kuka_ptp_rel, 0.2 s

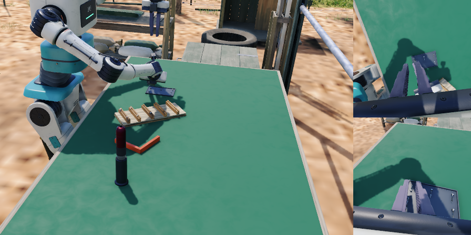R joints 61 10 -91 73 -67 41 -58, 405 181 805, -19 78 -60, 98 16 -11, 18. L joints 110 58 -92 113 106 -99 -39, 400 261 1046, 0 0 -100, 100 -10 0, 18. Torso joints 365. Base. Camera 729 -1654 1598, -9 88 -47, 99 13 6

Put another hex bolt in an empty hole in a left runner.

R: PTP_REL {A1 -1.14, A2 -0.53, A3 0.74, A4 -1.56, A5 0.78, A6 0.81, A7 -2.84}
